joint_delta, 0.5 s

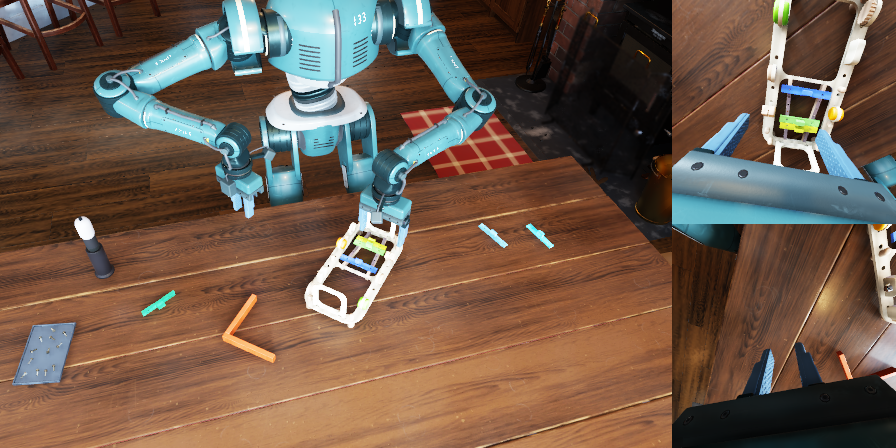R joints 59 72 -74 128 74 -84 -71, 335 -286 152, 0 0 -100, 82 58 0, 31. L joints 70 15 -83 82 70 -89 18, 479 26 128, 1 0 -100, -74 -68 0, 92. Torso joints 434. Base. Camera 1286 -341 1074, -66 20 -72, 27 96 2

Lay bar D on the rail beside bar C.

R500500500500499500500500 L504697514623534505342518 B500500500
